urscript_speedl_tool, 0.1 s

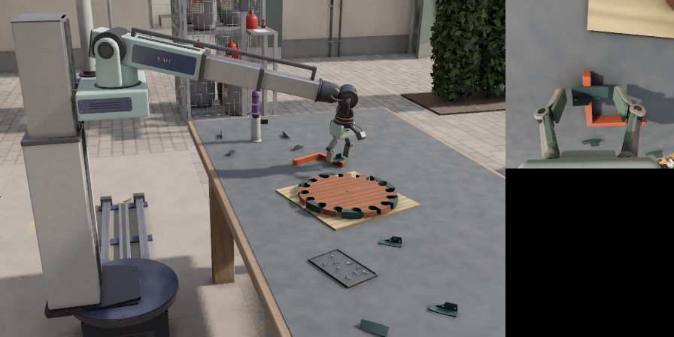R 301 693 1873, -8 99 10, -80 0 -60, 72. Base. Camera 728, 0 37 93, 100 1 0

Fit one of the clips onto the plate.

speedl(in_tool([-0.009, -0.001, -0.004, -0.01, 0.58, -0.01]), a=5)
rq_move(63)
set_base([0.000, 0.000, 0.00])
